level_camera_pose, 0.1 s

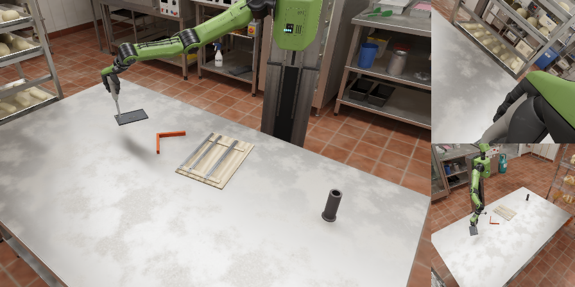R -471 667 1322, -7 100 6, -88 -9 46, 21, tips 15 17 124, 22 53 125, 6 54 126, -10 43 56. Base. Camera 845, 0 59 81, 100 0 0
R382667581493600506412491546021t500500500i500500500m500500500r500500500 B500500500

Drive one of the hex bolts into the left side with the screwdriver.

R382662581493600506412491546006t502521496i499488495m500491495
